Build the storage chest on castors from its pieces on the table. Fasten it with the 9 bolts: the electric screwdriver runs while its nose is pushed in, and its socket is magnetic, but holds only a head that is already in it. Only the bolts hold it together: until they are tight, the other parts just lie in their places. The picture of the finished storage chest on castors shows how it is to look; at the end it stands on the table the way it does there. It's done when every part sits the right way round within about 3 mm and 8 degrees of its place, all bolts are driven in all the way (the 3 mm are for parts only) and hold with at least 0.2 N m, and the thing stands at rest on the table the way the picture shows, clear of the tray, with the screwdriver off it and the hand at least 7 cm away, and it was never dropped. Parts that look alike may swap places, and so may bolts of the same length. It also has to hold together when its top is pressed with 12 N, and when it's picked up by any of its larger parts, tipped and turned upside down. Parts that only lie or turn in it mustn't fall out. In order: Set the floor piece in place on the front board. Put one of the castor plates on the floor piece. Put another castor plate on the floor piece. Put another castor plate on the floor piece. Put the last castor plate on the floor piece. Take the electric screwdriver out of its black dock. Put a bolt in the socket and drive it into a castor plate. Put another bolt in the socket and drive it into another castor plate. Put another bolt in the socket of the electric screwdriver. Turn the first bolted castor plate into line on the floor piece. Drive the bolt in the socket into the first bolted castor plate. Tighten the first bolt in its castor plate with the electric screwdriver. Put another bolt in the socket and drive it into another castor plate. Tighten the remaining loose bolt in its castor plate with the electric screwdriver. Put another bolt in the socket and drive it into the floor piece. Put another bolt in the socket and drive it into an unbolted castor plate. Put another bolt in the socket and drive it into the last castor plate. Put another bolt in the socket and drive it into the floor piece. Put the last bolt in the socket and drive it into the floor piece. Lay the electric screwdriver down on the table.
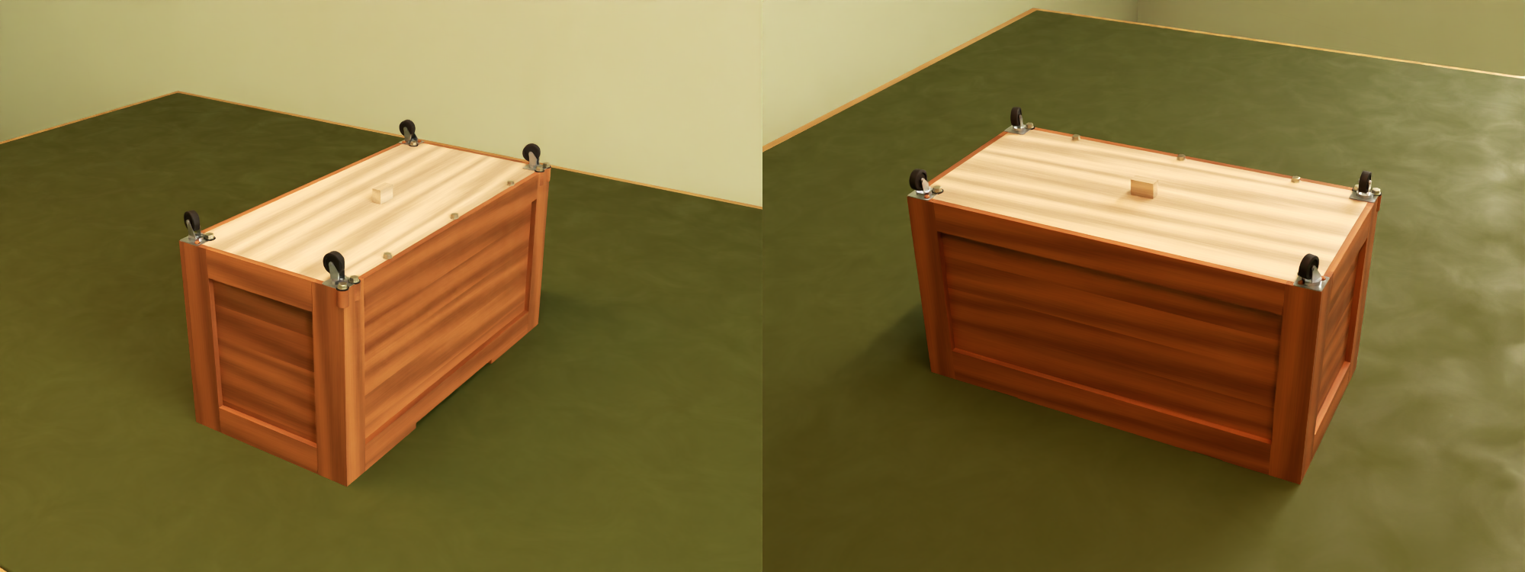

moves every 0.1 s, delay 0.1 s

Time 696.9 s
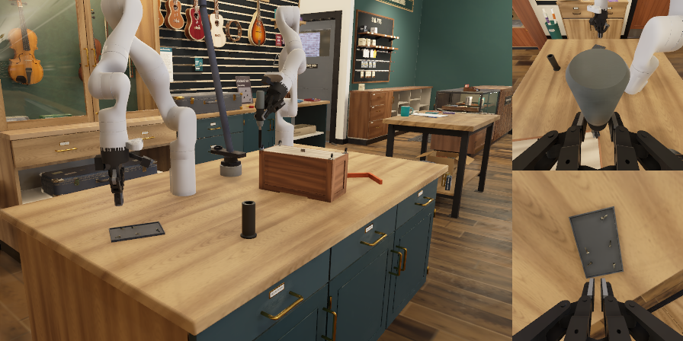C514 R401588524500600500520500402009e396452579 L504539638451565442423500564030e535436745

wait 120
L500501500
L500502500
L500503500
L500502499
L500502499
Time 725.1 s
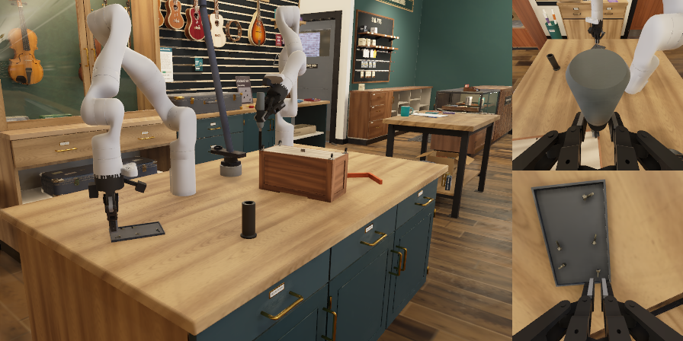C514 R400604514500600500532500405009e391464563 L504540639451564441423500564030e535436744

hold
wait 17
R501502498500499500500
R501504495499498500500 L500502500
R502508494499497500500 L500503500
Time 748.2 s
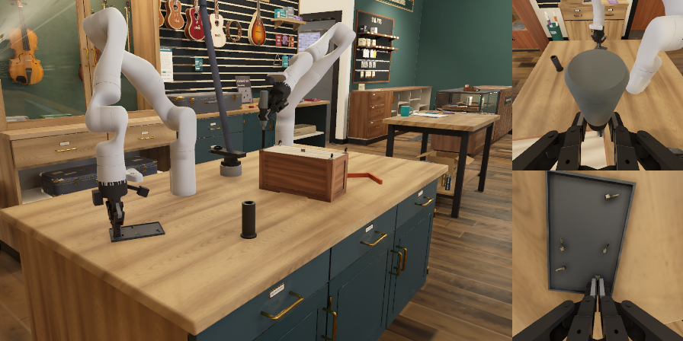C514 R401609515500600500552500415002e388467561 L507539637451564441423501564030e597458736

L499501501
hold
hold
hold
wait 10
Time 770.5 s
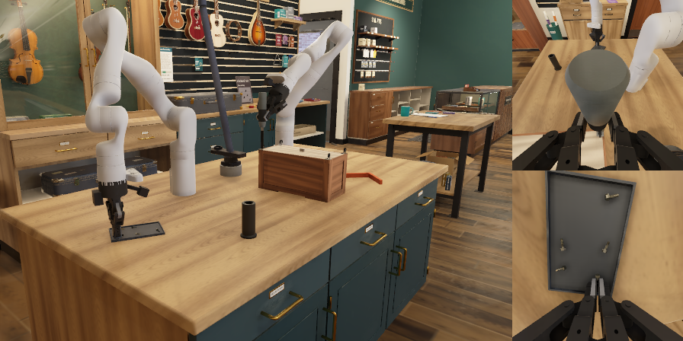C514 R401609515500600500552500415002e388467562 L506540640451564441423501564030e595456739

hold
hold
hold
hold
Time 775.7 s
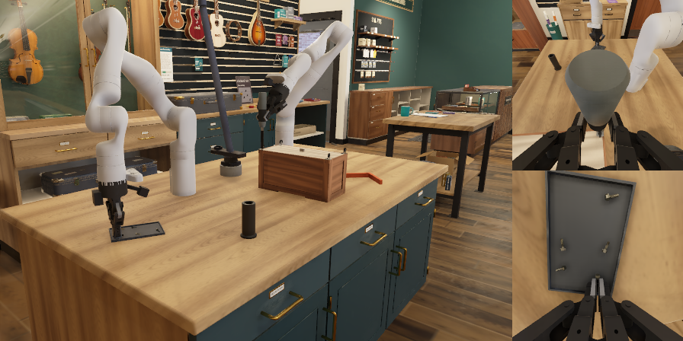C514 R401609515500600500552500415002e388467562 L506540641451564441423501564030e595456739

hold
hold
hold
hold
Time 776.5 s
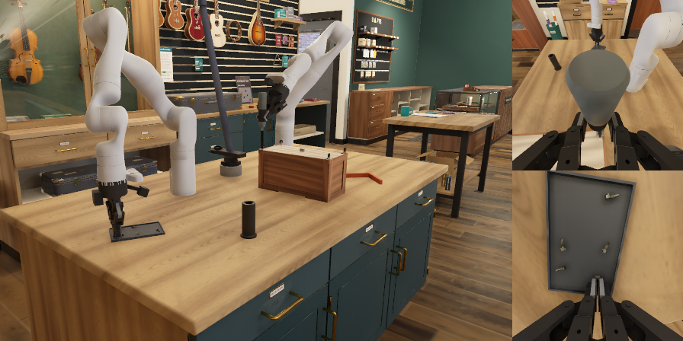C514 R401609515500600500552500415002e388467562 L506540641451564441423501564030e595456739

hold
hold
hold
hold
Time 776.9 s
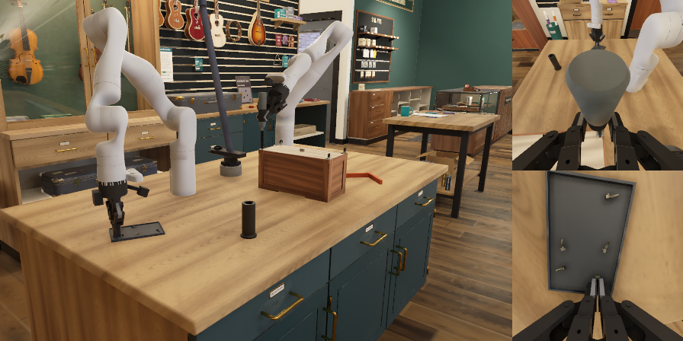C514 R401609515500600500552500415002e388467562 L506540641451564441423501564030e595456739

hold
hold
hold
hold
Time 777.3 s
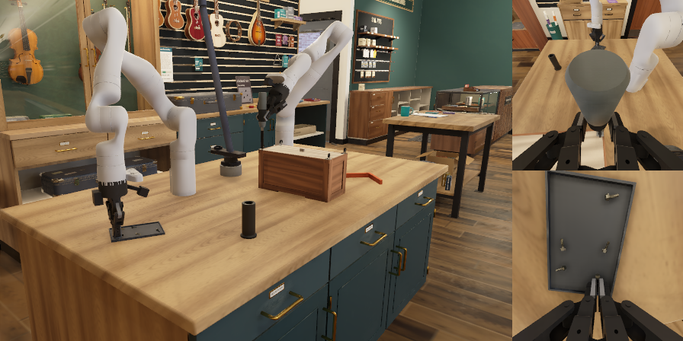C514 R401609515500600500552500415002e388467562 L506540641451564441423501564030e595456739

hold
hold
hold
hold
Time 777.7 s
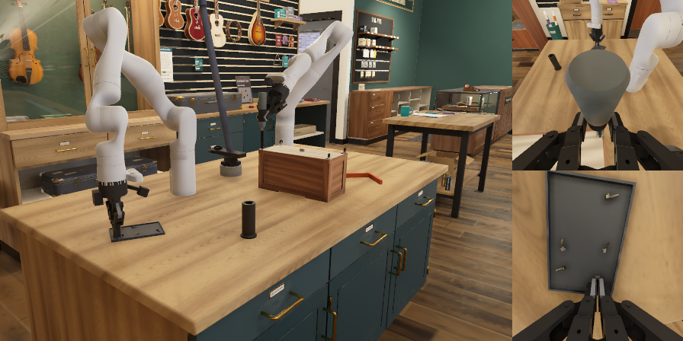C514 R401609515500600500552500415002e388467562 L506540641451564441423501564030e595456739

hold
hold
hold
hold
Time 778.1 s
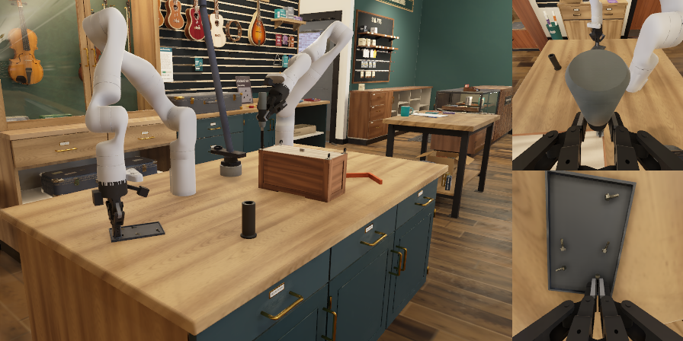C514 R401609515500600500552500415002e388467562 L506540641451564441423501564030e595456739

hold
hold
hold
hold
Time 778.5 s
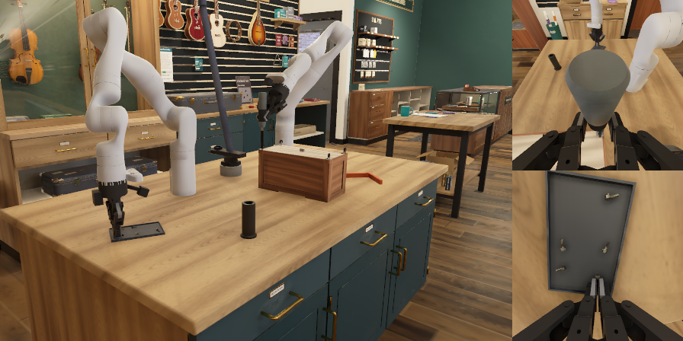C514 R401609515500600500552500415002e388467562 L506540641451564441423501564030e595456739

hold
hold
hold
hold
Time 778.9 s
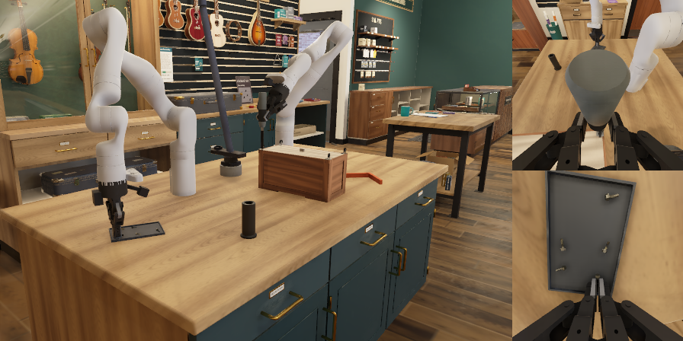C514 R401609515500600500552500415002e388467562 L506540641451564441423501564030e595456739

hold
hold
hold
hold
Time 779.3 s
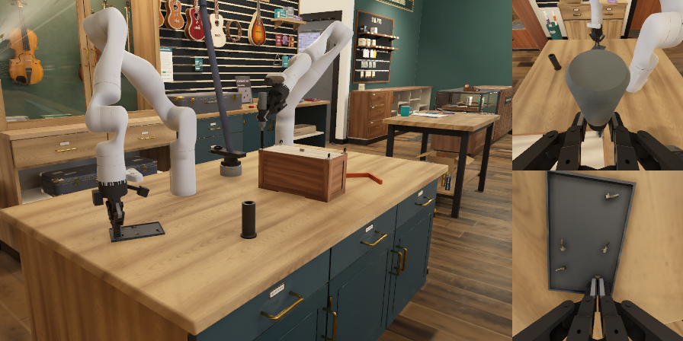C514 R401609515500600500552500415002e388467562 L506540641451564441423501564030e595456739

hold
hold
hold
hold
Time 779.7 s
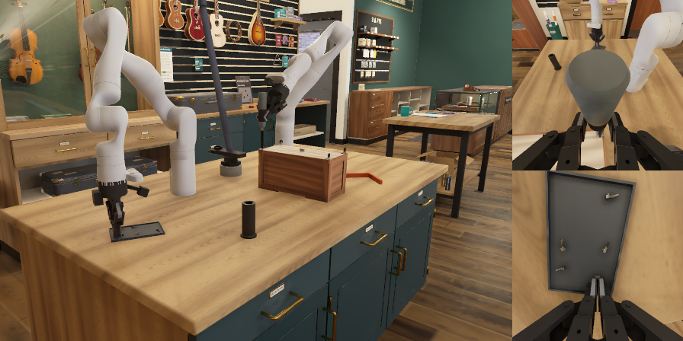C514 R401609515500600500552500415002e388467562 L506540641451564441423501564030e595456739

hold
hold
hold
hold
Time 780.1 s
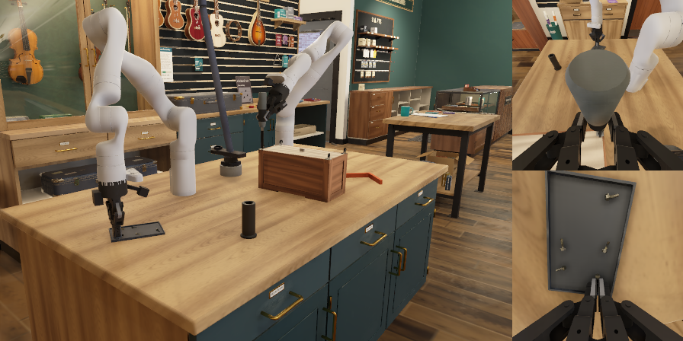C514 R401609515500600500552500415002e388467562 L506540641451564441423501564030e595456739

hold
hold
hold
hold
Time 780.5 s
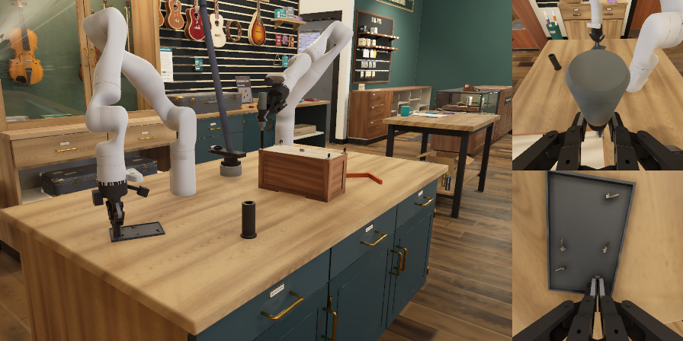C514 R401609515500600500552500415002e388467562 L506540641451564441423501564030e595456739

hold
hold
hold
hold
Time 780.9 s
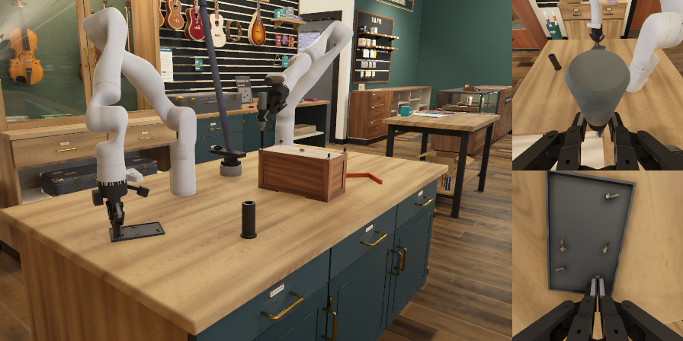C514 R401609515500600500552500415002e388467562 L506540641451564441423501564030e595456739

hold
hold
hold
hold
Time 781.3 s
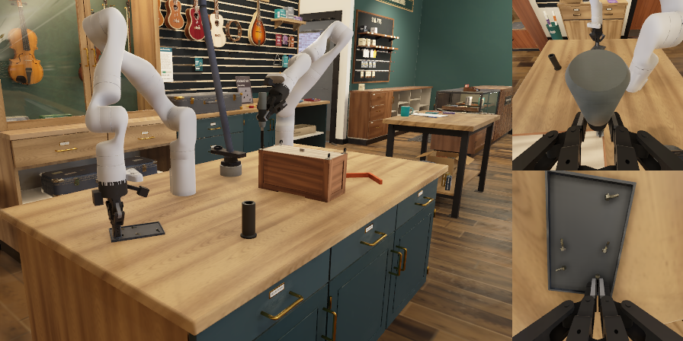C514 R401609515500600500552500415002e388467562 L506540641451564441423501564030e595456739

hold
hold
hold
hold
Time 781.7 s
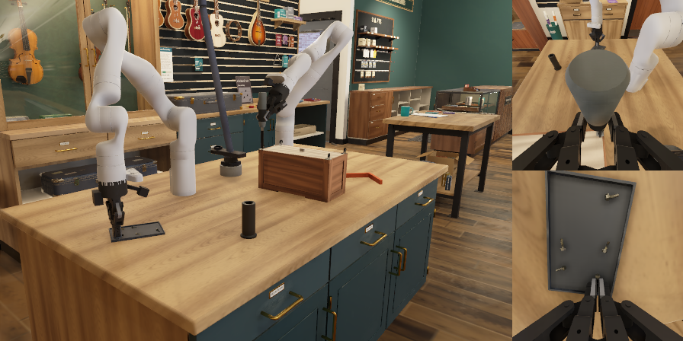C514 R401609515500600500552500415002e388467562 L506540641451564441423501564030e595456739

hold
hold
hold
hold
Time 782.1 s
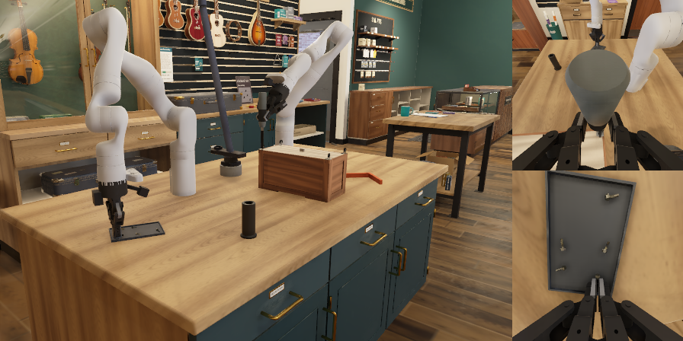C514 R401609515500600500552500415002e388467562 L506540641451564441423501564030e595456739

hold
hold
hold
hold
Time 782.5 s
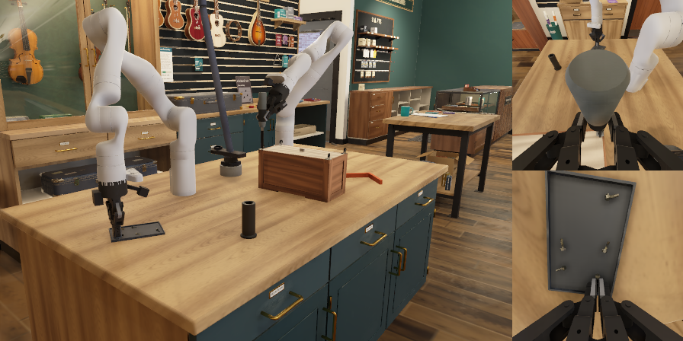C514 R401609515500600500552500415002e388467562 L506540641451564441423501564030e595456739

hold
hold
hold
hold
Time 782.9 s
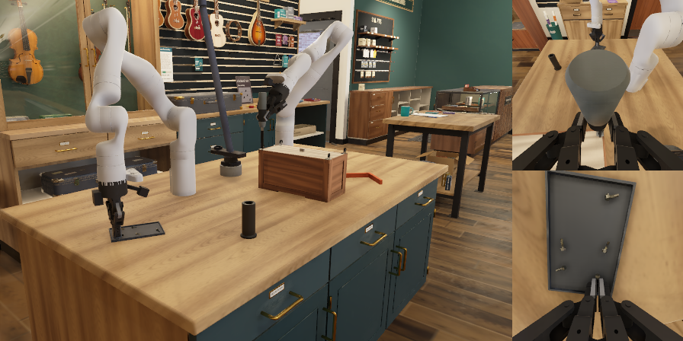C514 R401609515500600500552500415002e388467562 L506540641451564441423501564030e595456739

hold
hold
hold
hold
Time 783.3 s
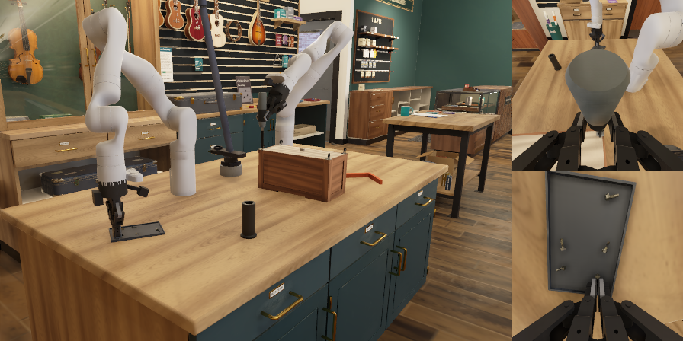C514 R401609515500600500552500415002e388467562 L506540641451564441423501564030e595456739

hold
hold
hold
hold
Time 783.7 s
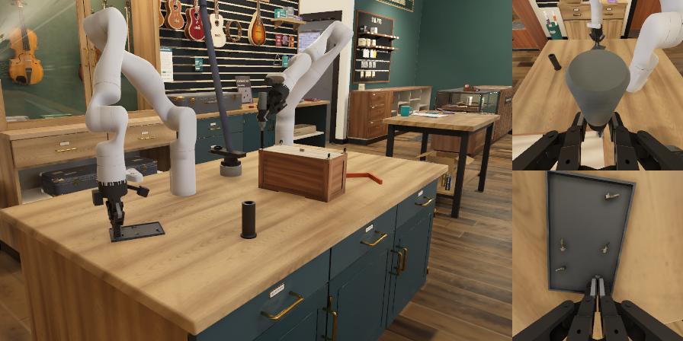C514 R401609515500600500552500415002e388467562 L506540641451564441423501564030e595456739

hold
hold
hold
hold
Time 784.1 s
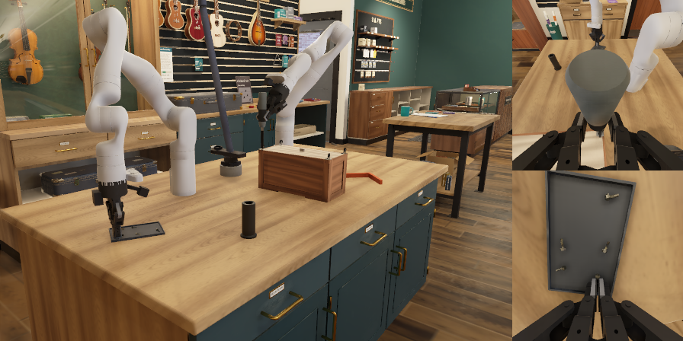C514 R401609515500600500552500415002e388467562 L506540641451564441423501564030e595456739

hold
hold
hold
hold
